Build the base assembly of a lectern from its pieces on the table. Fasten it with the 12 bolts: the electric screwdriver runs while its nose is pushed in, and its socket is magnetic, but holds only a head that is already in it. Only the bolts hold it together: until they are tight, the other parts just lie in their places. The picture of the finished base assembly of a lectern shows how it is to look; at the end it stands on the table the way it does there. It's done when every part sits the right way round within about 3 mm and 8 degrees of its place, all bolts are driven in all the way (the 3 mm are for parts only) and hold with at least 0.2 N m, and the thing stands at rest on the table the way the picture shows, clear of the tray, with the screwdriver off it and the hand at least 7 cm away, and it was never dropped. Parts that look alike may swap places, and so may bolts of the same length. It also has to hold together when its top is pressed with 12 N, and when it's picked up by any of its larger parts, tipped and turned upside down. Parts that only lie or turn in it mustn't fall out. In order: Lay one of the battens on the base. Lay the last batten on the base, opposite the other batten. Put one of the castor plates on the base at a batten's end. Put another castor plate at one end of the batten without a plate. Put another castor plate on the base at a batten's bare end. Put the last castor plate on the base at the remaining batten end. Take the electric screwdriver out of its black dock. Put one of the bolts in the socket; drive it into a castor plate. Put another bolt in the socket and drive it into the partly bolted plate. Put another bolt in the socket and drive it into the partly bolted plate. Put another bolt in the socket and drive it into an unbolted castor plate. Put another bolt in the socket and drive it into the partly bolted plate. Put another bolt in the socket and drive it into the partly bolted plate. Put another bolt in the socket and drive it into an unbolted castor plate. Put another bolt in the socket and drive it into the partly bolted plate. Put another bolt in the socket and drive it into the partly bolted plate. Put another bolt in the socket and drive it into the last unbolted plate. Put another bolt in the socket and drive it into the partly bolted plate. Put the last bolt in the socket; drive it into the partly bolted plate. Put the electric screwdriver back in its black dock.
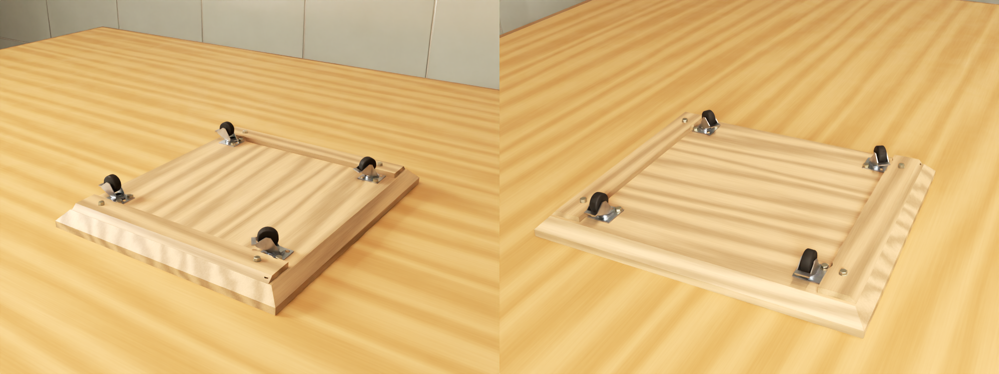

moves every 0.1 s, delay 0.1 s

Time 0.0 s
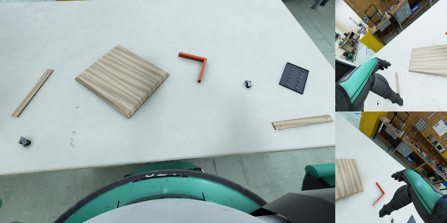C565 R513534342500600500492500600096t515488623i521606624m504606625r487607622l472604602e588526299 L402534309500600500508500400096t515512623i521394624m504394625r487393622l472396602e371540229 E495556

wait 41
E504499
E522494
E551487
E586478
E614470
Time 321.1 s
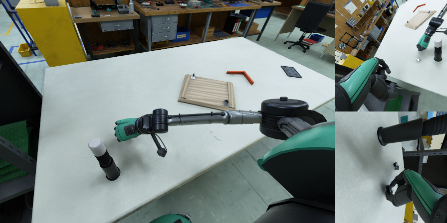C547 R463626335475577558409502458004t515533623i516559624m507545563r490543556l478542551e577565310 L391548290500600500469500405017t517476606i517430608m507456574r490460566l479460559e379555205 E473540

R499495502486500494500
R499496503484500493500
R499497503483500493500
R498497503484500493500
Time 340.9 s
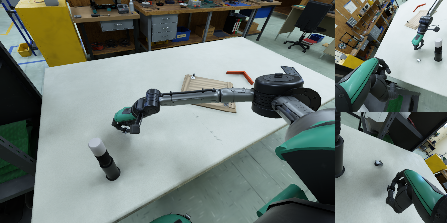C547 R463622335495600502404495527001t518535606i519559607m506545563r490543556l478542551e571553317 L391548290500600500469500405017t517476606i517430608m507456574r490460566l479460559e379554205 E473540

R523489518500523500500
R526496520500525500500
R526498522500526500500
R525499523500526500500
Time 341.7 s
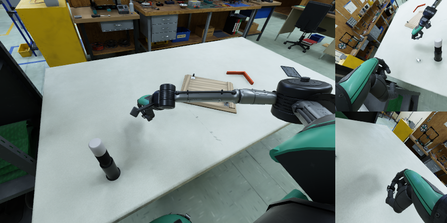C547 R485618354497600504447494585001t518535606i519559607m506545563r490543556l478542551e582553313 L391548290500600500469500405017t517476606i517430608m507456574r490460566l479460559e379555205 E473540

R525499520500526499500
R526499520500526500500
R526499521500526500500
R525498521500525499500
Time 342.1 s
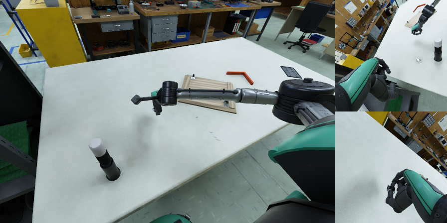C547 R496618363498600505484495599001t518535606i519559607m506545563r490543556l478542551e582554312 L391548290500600500469500405017t517476606i517430608m507456574r490460566l479460559e379555205 E473540

R525498521500525499500e494499504
R525498521500526499500
R525498522500526499500
R525498522500526500500
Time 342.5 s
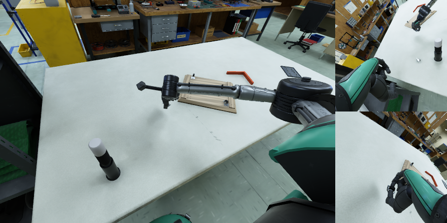C547 R507617372501600505522495597001t518535606i519559607m506545563r490543556l478542551e579554314 L391548290500600500469500405017t517476606i517430608m507456574r490460566l479460559e379555205 E473540

R525499522500525500500
R526498522500525499500
R525497522500526499500
R525497522500526500500e485499506
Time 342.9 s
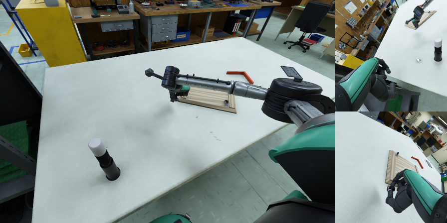C547 R518616382503600504557495582001t518535606i519559607m506545563r490543556l478542551e575556315 L391548290500600500469500405017t517476606i517430608m507456574r490460566l479460559e379555205 E473540

R525498521500525500500
R526498522500525499500
R525499522500526499500
R523501520501524499500
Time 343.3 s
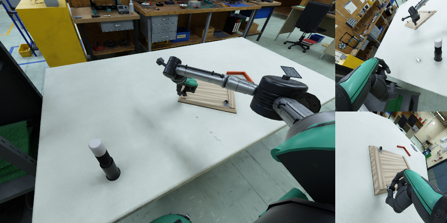C547 R529615391504600502584495554001t518535606i519559607m506545563r490543556l478542551e566556318 L391548290500600500469500405017t517476606i517430608m507456574r490460566l479460559e379555205 E473540

R517507514501517500500
R510512508500510500500
R505514503
R501513501501501499500
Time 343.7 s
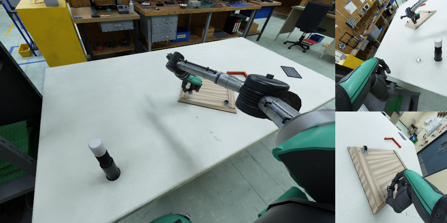C547 R536619396505600501594495534001t518535606i519558607m506545563r490543556l478542551e560557319 L391548290500600500469500405017t517476606i517430608m507456574r490460566l479460559e379555205 E473540

R500510500
R500507500500500500500t501505498
hold
R500501500
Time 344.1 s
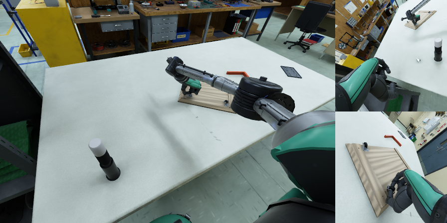C547 R536623396505600501594495533001t519535606i519558607m506545563r490543556l478542551e558559319 L391548290500600500469500405017t517476606i517430608m507456574r490460566l479460559e379555205 E473540

hold
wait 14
R500500500
R500502500
R499504500
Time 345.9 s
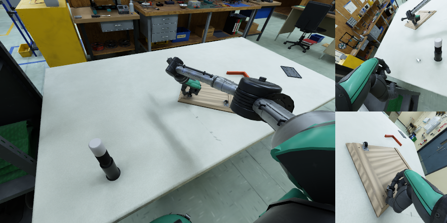C547 R536624397505600502594495533001t519535606i519558607m506545563r490543556l478542551e558559319 L391548290500600500469500405017t517476606i517430608m507456574r490460566l479460559e379555205 E473540

R499504499
R500503499
R500502500
R499502500
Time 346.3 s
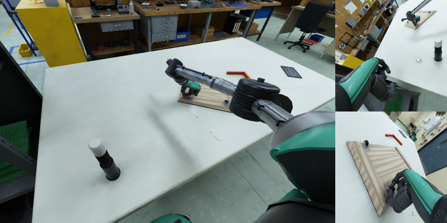C547 R536625396505600502594495533001t519535606i519558607m506545563r490543556l478542551e557560319 L391548290500600500469500405017t517476606i517430608m507456574r490460566l479460559e379555205 E473540

hold
R500501500
R501501500
hold
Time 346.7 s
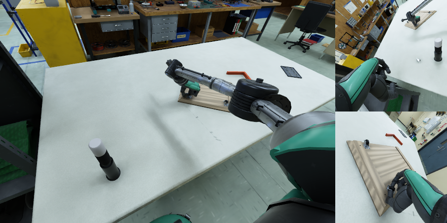C547 R535626397505600501594495533001t519535606i519558607m506545563r490543556l478542551e557560319 L391548290500600500469500405017t517476606i517430608m507456574r490460566l479460559e379555205 E473540

hold
hold
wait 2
Re497515494
hold
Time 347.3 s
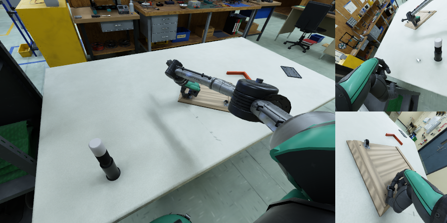C547 R536626397505600502594495534001t519535606i519558607m506545563r490543556l478542551e556562318 L391548290500600500469500405017t517476606i517430608m507456574r490460566l479460559e379555205 E473540

hold
Rt500504499i500496498
R500500500t500501500i500499500
Rt500499500i500501500
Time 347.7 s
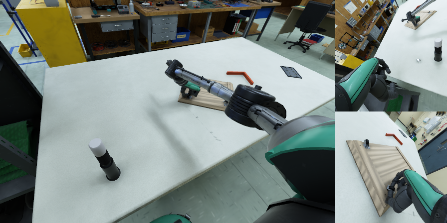C547 R536626397505600502594495533001t519535606i519558607m506545563r490543556l478542551e556564317 L391548290500600500469500405017t517476606i517430608m507456574r490460566l479460559e379555205 E473540

Rt500498500i500502500
Rt500497500i500502499
Rt500497501i500502500
Rt500498500i500502500m500500501
Rm500499505r500499502l500500503
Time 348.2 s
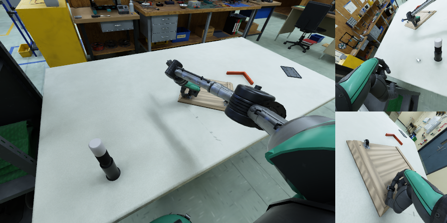C547 R536626397505600502594495533007t519531607i519561607m506545563r490543556l478542551e556564317 L391548290500600500469500405017t517476606i517430608m507456574r490460566l479460559e379555205 E473540

Rt499497500i499504501m500499507r500498506l500499503
Rm500499507r500498504
Rm500500506r500497504l501498505
Rm500500504r500498504l500499503
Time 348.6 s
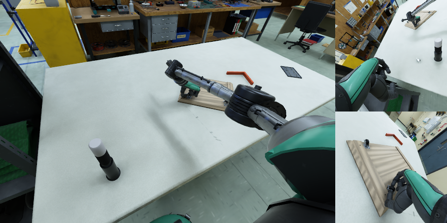C547 R536626397505600502594495533010t518529607i518565608m506543571r490541561l478540555e556564317 L391548290500600500469500405017t517476606i517430608m507456574r490460566l479460559e379555205 E473540

R500499500m500500503l500500503
R500496500l500500502
R500493500r500500502
R500489499r500501502l501499502
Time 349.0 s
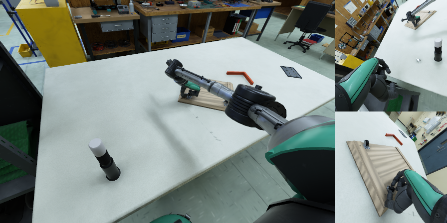C547 R536625397505600502594495533011t518528607i518565608m506543574r490539564l478540558e557563317 L391548290500600500469500405017t517476606i517430608m507456574r490460566l479460559e379555205 E473540

R503487497t500498500i500502500
R514486492500500501500
R527487485t499497500i499503500
R535490480499500502500t499497500i499503500
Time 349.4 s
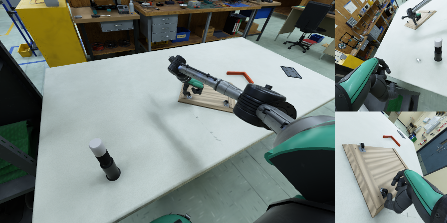C547 R541619393505600502594495533014t517526607i517567608m506543574r490540566l479539560e567562315 L391548290500600500469500405017t517476606i517430608m507456574r490460566l479460559e379555205 E473540

R538493478499500503500
R539494478
R537494480499500502500e540486484
R529495484498500502500
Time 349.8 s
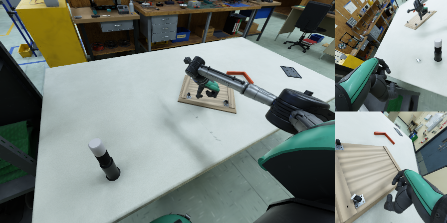C547 R557616384501600501594498534017t517524607i517570608m506543574r490540566l479539560e586559308 L391548290500600500469500405017t517476606i517430608m507456574r490460566l479460559e379555205 E473540

R520496489
R510498495
hold
hold
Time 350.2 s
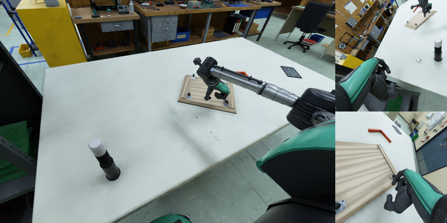C547 R562615381500600500594500534017t517524607i517570608m506543574r490540566l479539560e591556306 L391548290500600500469500405017t517476606i517430608m507456574r490460566l479460559e379555205 E473540

R500500500
hold
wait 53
R500491499 L502503504
R499480499500499500500 L505506509500499500500
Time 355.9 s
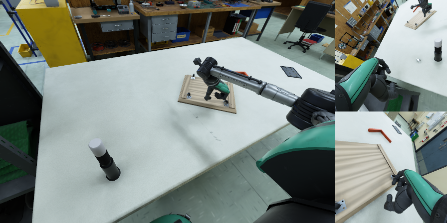C547 R562615381500600500594500534017t517524607i517570608m506543574r490540566l479539560e591556306 L391548290500600500469500405017t517476606i517430608m507456574r490460566l479460559e379555205 E473540

R494473496500491500500 L508511516500497500500
R487472492500481500500 L510515522500496500500
R483475489500475500500 L511517524500497500500
R482480488500473500500 L511519524501497500500
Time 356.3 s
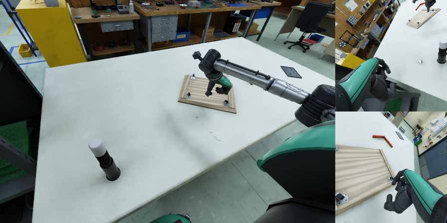C547 R559604379500600500586500551017t517524607i517570608m506543574r490540566l479539560e597551303 L395554298500600500472500404017t517476606i517430608m507456574r490460566l479460559e381558211 E473540

R482483489500474501500 L511520524501496500500
R481484489500474501500 L511519523500496500500
R481485488500474500500 L511520522500497501500
R482485487500474500500 L510522522501497501500
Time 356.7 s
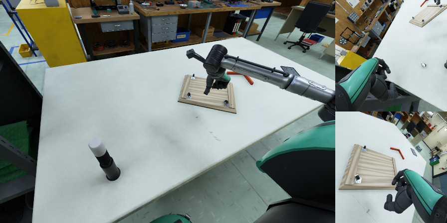C547 R550597374500600500560499580017t517524607i517570608m506543574r490540566l479539560e603545298 L400562308501600499477500403017t517476606i517430608m507456574r490460566l479460559e383561217 E473540

R482485488499474501500 L509524521501497500500
R481485489500474501500 L508525520501497500500
R481484489500474500500 L508526520501497500500
R481484489500474500500 L508526519500497500500
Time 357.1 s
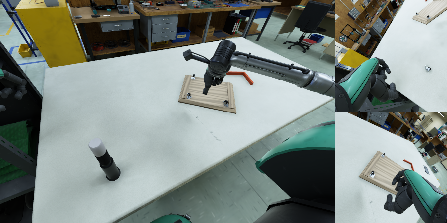C547 R542591369500600500524500597017t517524607i517570608m506543574r490540566l479539560e607539294 L403573317500600500482500402017t517476606i517430608m507456574r490460566l479460559e387566222 E473540

R481485489500474501500 L508526519500497500500
R482485489500474501500 L508526518
R482484489500474501500 L508526517501498501500
R482485489500474500500 L507527516501497501500
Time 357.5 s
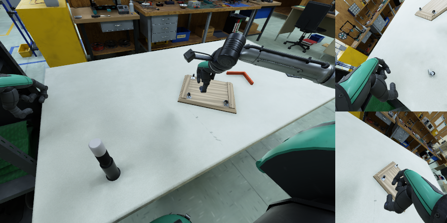C547 R534584364501600500485500599017t517524607i517570608m506543574r490540566l479539560e609535291 L407585325500600500485500401017t517476606i517430608m507456574r490460566l479460559e391570226 E473540

R482485490500474500500 L507527516501497500500
R482484490500474501500 L507528516
R481484490499474501500 L508528515500498500500
R481483489499473500500 L508528514
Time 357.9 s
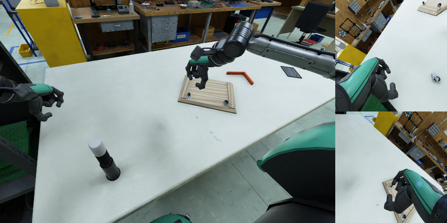C547 R526578359500600500448500586017t517524607i517570608m506543574r490540566l479539560e609534291 L410597332500600500488500401017t517476606i517430608m507456574r490460566l479460559e395574230 E473540

R481484489500473500500 L507528515501498500500
R481484488500474501500 L507528516501497500500
R482485488500474501500 L507528516
R483485488500474500500e489507513 L507528515500498501500
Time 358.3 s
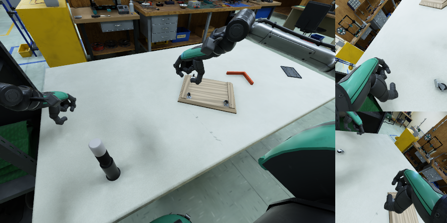C547 R518571354500600500419500559017t517524607i517570608m506543574r490540566l479539560e606538295 L413609339501600500492500400017t517476606i517430608m507456574r490460566l479460559e400577234 E473540

R485487490500478500500 L506523512500498501500
R488491492500484500500 L504517508501498500500
R493496495499491500500 L502510504
L501503501
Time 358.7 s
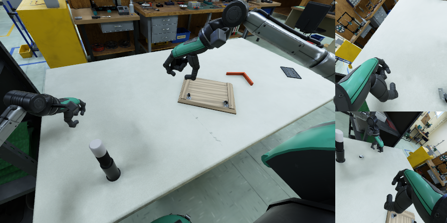C547 R512567350500600500406500533017t517524607i517570608m506543574r490540566l479539560e602541300 L415619344500600500495500400017t517476606i517430608m507456574r490460566l479460559e404579237 E473540

R500499500500500500500
hold
hold
hold
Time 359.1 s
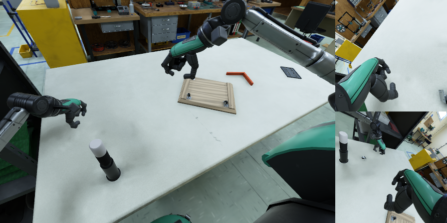C547 R511566350500600500405500532017t517524607i517570608m506543574r490540566l479539560e602541300 L415620344500600500495500400017t517476606i517430608m507456574r490460566l479460559e404579237 E473540

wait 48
R498501499 L500498500
R491506499 L500490499
R481513500500502500500 L499480497
R470520500500503500500 L497473488500501500500
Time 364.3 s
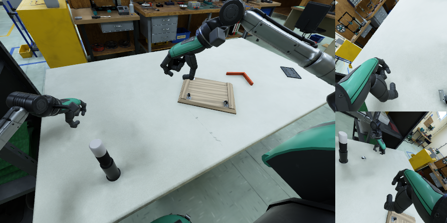C547 R509568350500600500405500532017t517524607i517570608m506543574r490540566l479539560e599543302 L415617344500600501495501400017t517476606i517430608m507456574r490460566l479460559e403579236 E473540

R462526500500503500500e477517518 L496471477500502500500
R459527500500504500500 L495475469499503500500
R459527500501504500500 L495479464499503500500
R460526499501504500500 L495479461500504500500
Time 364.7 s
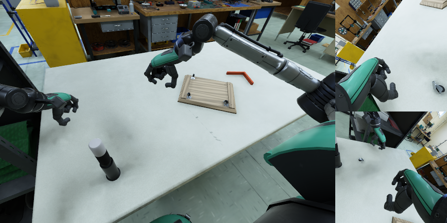C547 R493579350500600499407501537017t517524607i517570608m506543574r490540566l479539560e588550310 L414605333500600501491501400017t517476606i517430608m507456574r490460566l479460559e396577227 E473540

R460526497501504500500 L495479459499504500500
R459527498501504500500 L493478459499504500500e481488467
R459528499500504501500 L492478460499504499500
R459528500500504501500 L491477463499504499500
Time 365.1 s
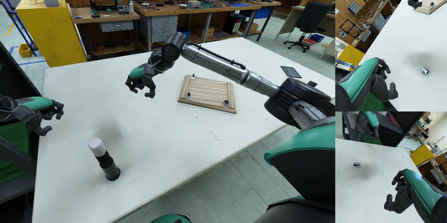C547 R475590350501600500409501543017t517524607i517570608m506543574r490540566l479539560e574558315 L411595316499600501486501401017t517476606i517430608m507456574r490460566l479460559e388573212 E473540

R459527500501504500500 L490476465499504500500
R459527500501504500500 L487474467499505500500
R459528500501504500500e463511503 L483472470499505499500
R460528501501504500500 L479471474499505499500
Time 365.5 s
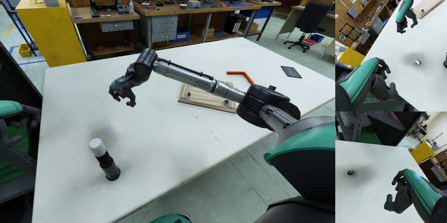C547 R457602350501600499412501548017t517524607i517570608m506543574r490540566l479539560e558564317 L406584302499600501480501402017t517476606i517430608m507456574r490460566l479460559e383565200 E473540

R461526501501505501500 L476470478499505500500
R461525501501505501500 L475469482499506500500
R463525501501504500500 L476471485499506499500
R471520501501503500500 L480476488499504499500
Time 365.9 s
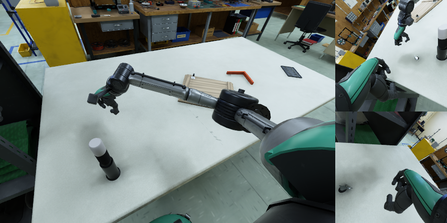C547 R440613350501600499415501553017t517524607i517570608m506543574r490540566l479539560e541568315 L396571293499600501472501404017t517476606i517430608m507456574r490460566l479460559e380558194 E473540

R480514501501502501500 L486483491500503500500
R490507501 L493491495
hold
hold
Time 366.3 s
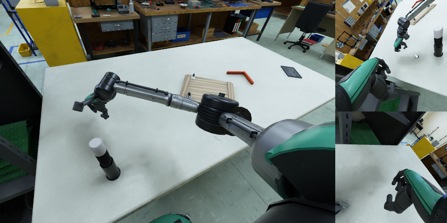C547 R433619351500600500416500555017t517524607i517570608m506543574r490540566l479539560e535569313 L391565290500600501468501405017t517476606i517430608m507456574r490460566l479460559e380556193 E473540

hold
hold
hold
hold
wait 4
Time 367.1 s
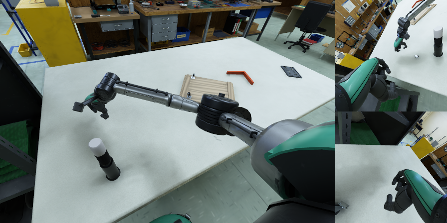C547 R433619351500600500417500555017t517524607i517570608m506543574r490540566l479539560e535569313 L391565290500600501468501405017t517476606i517430608m507456574r490460566l479460559e380556193 E473540

hold
hold
hold
L500499500
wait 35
Rt501500501i500501502
Rt501494508i498508510
Rt501482516i498521516
Rt500471515i499529513
Rt500472508i500523505
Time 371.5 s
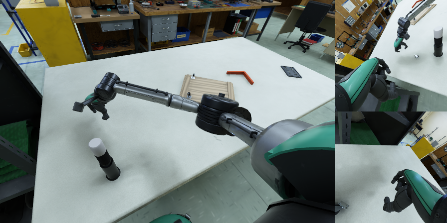C547 R433619351500600500417500555045t518507622i514592624m506543574r490540566l479539560e535569313 L391565290500600501468501405017t517476606i517430608m507456574r490460566l479460559e380556193 E473540

Rt499481501i501513500
Rt498492499i501506499
Rt497496499i500503499
hold
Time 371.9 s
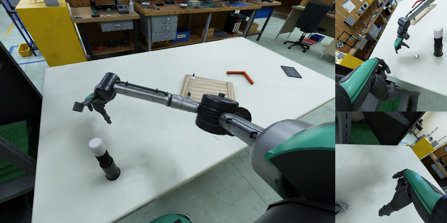C547 R433619351500600500417500555071t516489623i515606624m506543574r490540566l479539560e535569313 L391565290500600501468501405017t517476606i517430608m507456574r490460566l479460559e380556193 E473540

hold
hold
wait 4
R501497498500499500500t500508502i500497501
R502489495501496500500t500512503i500494502l500500499
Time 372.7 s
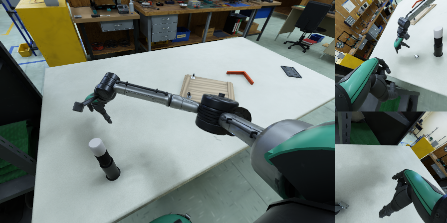C547 R433618350500600500416500555068t515489623i515601625m506543574r490540566l479539560e535569313 L391565290500600501468501405017t517476606i517430608m507456574r490460566l479460559e380556193 E473540

R503478492503493500500t500521504i500484503m500500497r500500497l500500498
R503465488505488500500t501534502i501469502l500500497
R502456484506485500500t502533499i502468500m500500497r500500497e511483509
R502453483507484500500t503537493i503465494m500500497r500500497l501501497
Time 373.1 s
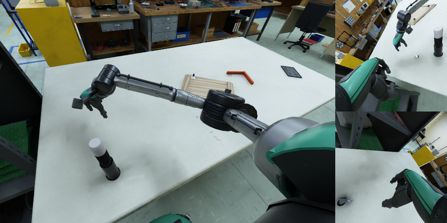C547 R434605346499600507409496540020t516522627i516571628m506544571r490540563l479539557e540565316 L391565290500600501468501405017t517476606i517430608m507456574r490460566l479460559e380556193 E473540

R503453482507484500500t499496499i498504499m500500499r500500499l501500500
R504455480507482500500t499496500i498504499m500500504r500501503l500500502
R506459478508480500500t498488501i498511500m500499504
R507470476509479500500m500500502
